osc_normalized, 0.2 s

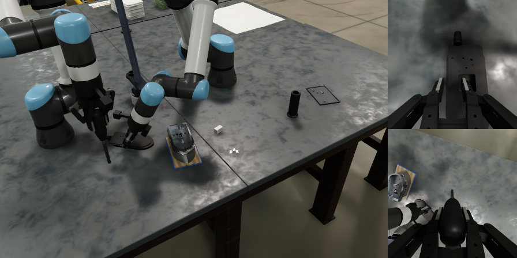R 500 -294 315, -1 -1 -100, 25 -97 1, 35. L 287 -174 31, -35 -36 -87, -71 70 0, 34. Camera 1306 -400 865, -70 36 -62, 49 87 -5

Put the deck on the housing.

[0.000, 0.000, 0.000, 0.000, 0.000, 0.000, 1.00, -0.001, 0.000, -0.003, 0.000, 0.000, 0.000, 1.00]
